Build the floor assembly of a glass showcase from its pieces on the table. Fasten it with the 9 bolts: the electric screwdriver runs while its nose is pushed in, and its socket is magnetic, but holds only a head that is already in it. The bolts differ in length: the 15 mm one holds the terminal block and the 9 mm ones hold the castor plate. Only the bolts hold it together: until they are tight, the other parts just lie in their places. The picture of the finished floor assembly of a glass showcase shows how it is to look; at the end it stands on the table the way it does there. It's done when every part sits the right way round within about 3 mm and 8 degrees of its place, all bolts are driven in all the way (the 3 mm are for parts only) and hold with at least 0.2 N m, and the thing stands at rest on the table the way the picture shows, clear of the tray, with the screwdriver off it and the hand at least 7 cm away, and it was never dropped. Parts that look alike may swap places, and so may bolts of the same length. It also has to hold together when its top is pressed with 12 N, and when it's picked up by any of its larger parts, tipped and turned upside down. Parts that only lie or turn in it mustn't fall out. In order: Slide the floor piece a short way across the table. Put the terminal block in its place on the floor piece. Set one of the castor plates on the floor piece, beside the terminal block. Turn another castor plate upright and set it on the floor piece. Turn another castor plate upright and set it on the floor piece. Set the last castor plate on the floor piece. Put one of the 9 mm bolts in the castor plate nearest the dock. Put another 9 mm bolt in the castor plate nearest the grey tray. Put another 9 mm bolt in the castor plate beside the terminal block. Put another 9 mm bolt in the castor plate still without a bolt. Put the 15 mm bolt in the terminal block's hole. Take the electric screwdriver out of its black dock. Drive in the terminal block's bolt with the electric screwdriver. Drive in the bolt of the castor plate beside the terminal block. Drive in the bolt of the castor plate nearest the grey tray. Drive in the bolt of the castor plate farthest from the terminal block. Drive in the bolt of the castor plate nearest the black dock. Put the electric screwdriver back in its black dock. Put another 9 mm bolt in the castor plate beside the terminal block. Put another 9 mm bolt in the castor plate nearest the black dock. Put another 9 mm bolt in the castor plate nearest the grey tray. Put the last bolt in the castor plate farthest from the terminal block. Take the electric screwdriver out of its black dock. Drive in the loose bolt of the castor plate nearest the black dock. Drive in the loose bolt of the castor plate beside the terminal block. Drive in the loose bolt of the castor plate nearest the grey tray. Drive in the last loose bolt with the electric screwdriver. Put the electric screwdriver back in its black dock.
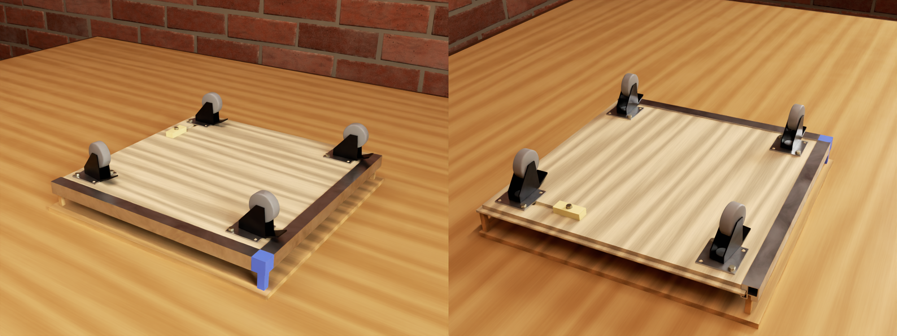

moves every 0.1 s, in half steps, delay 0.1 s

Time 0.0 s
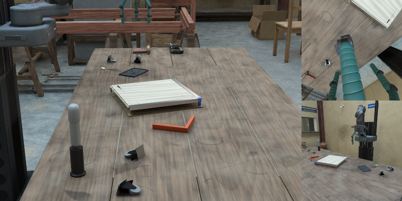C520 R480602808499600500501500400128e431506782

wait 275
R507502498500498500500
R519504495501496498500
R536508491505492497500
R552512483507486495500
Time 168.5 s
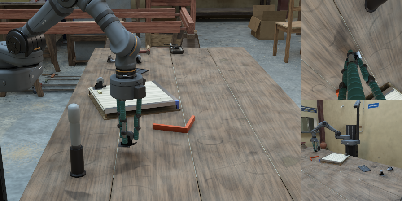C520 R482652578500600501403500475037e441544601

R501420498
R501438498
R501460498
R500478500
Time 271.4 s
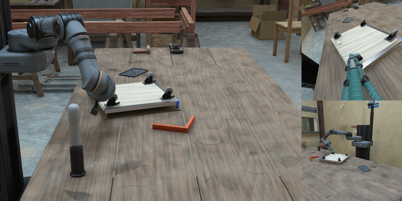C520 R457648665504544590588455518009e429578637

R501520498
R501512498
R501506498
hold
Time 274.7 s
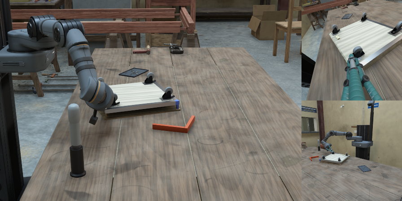C520 R455656665505545589587455518009e429582636

hold
R499500502
hold
R500500503
hold
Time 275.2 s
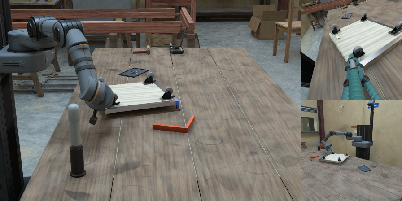C520 R455656665505545589587455518009e429582636

hold
R500502503
hold
R500504500
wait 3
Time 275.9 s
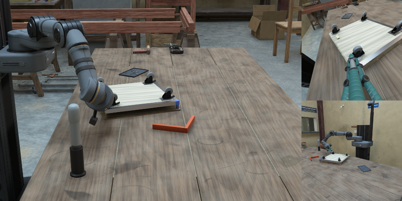C520 R455657665505545589587455518009e429583636

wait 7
R500500503500500500504
hold
hold
R500502500
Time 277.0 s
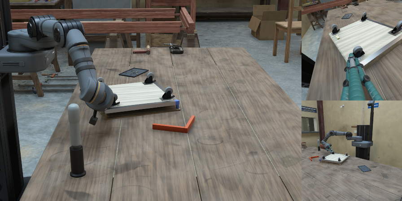C520 R455656665505545589587455518013e429583636

R498502499
R494500501
R490500500
R491502498
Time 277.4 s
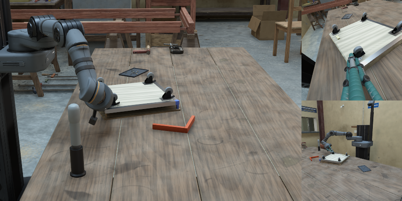C520 R455656666505545589587455518013e429582636

R494502498
R494500495
R495496493
R495494491
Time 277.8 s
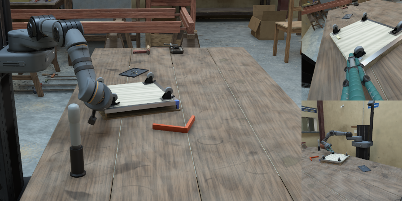C520 R454656665505544589587455518014e429582635

R496488489
R496484489
R499474489499500502500
R502462494496500502500
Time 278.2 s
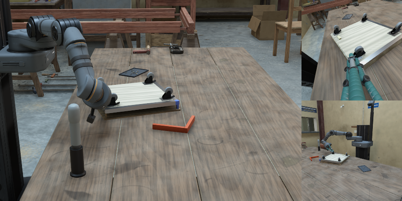C520 R454653663505545589587455518013e428581635

R506452499487500500500
R504444501474500500500
R504442501467500502500
R502448501465498502500
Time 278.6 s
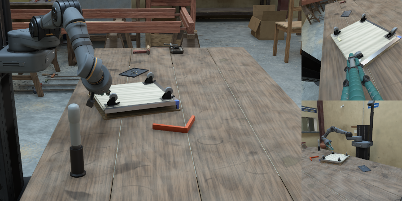C520 R455642663505557582588458523013e427566640

R502456501466498503500
R500464503469498503500
R499474502477498502500
R500488500
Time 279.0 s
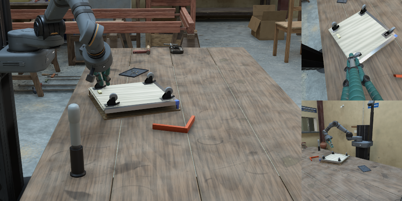C520 R455633663504576565588467533013e426545655

hold
hold
hold
R500500503500500500500
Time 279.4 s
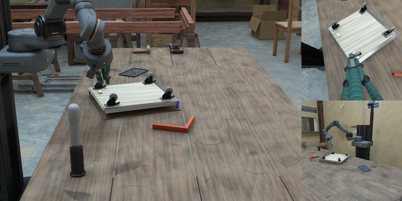C520 R455632663503577564588468534013e426542658

hold
hold
hold
hold
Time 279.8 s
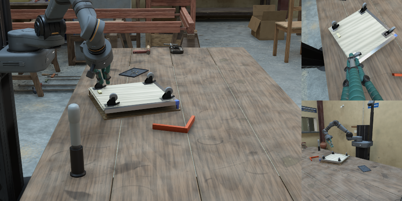C520 R455632663503577564588468534013e426542658

hold
hold
hold
hold
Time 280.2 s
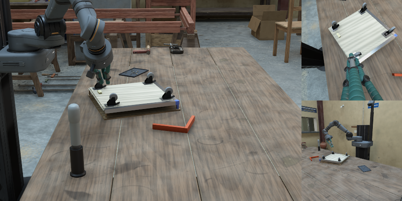C520 R455632663503577564588468534013e426542658

hold
hold
hold
hold
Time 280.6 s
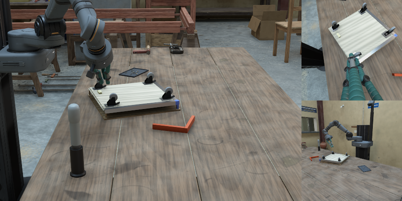C520 R455632663503577564588468534013e426542658

hold
hold
hold
hold
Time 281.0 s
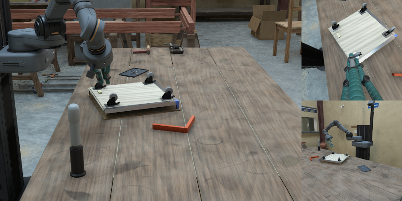C520 R455632663503577564588468534013e426542658

hold
hold
hold
hold
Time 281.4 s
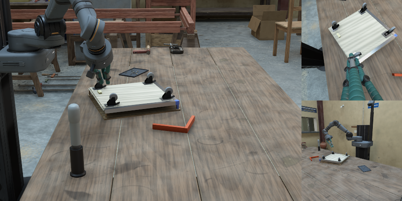C520 R455632663503577564588468534013e426542658

hold
hold
hold
hold
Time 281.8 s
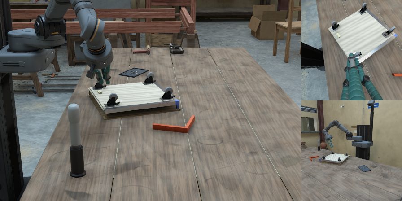C520 R455632663503577564588468534013e426542658

hold
hold
hold
hold
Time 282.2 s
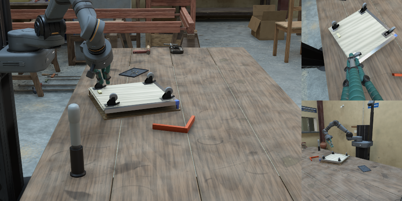C520 R455632663503577564588468534013e426542658

hold
hold
hold
hold
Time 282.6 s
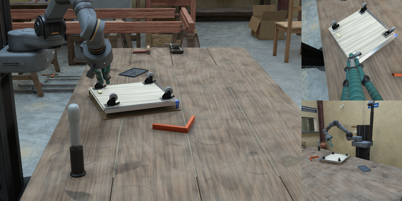C520 R455632663503577564588468534013e426542658

hold
hold
hold
hold
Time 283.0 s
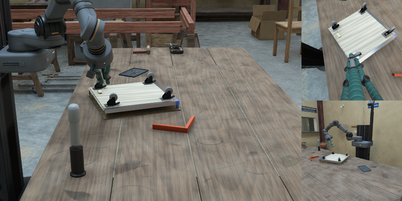C520 R455632663503577564588468534013e426542658

hold
hold
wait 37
R500494500
R500484500
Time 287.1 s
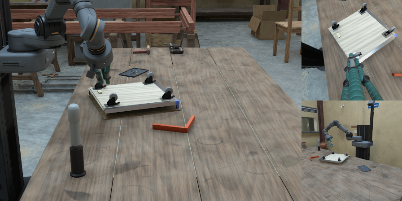C520 R455632663503577564588468534013e426542658

R500470500
R498456499
R500442500
R502430507500498497500
